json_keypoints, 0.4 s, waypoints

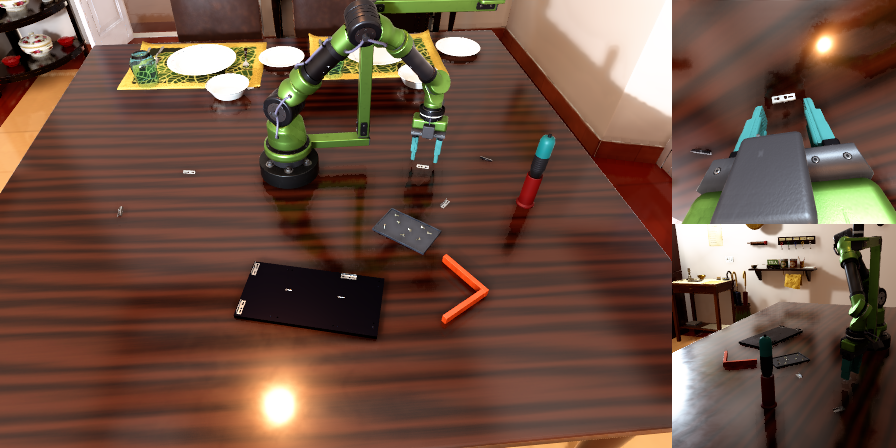R 9 395 33, 12 -4 -99, -32 -95 0, 54. Camera 1111 41 865, -71 6 -70, 9 100 0
{"arm": {"points": [-5.2, 399.5, 151.7, 20.7, 430.3, 32.7, -3.0, 359.8, 32.5]}}

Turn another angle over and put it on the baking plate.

{"arm": {"points": [-5.2, 398.0, 129.8, 19.4, 424.7, 10.8, -1.7, 362.5, 10.6]}}
